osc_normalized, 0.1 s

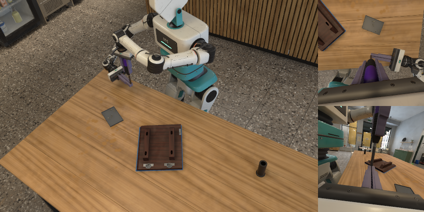R 377 -129 134, -8 99 -8, 100 8 0, 2. L 377 -119 261, -1 -1 -100, 38 -92 0, 31. Base. Camera 974 1223 1479, -34 -59 -74, -80 59 -10

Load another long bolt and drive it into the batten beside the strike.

[0.000, 0.000, 0.000, 0.000, 0.000, 0.000, 0.99, -0.001, 0.000, 0.010, 0.000, 0.000, 0.000, 0.63, 0.000, 0.000, 0.000]
